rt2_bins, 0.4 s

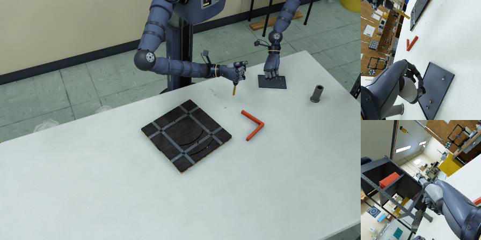R 475 -72 267, 27 96 13, 94 -29 18, 0, tips 65 96 80, 22 34 63, 5 30 59, -12 27 53, -27 39 71. L 475 151 34, 36 9 -93, -35 94 -5, 0, tips 18 -40 106, 19 -53 108, 7 -44 68, -10 -41 60, -22 -40 55. Base. Camera 1246 -1119 1369, -49 41 -77, 64 77 0

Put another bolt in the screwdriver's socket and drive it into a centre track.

0 138 139 127 139 140 130 255 128 128 128 128 128 128 128 128 128 128 128 128 128 128 128 127 131 128 137 108 73 255 128 128 128 128 128 128 128 128 128 128 128 128 128 128 128 128 128 128
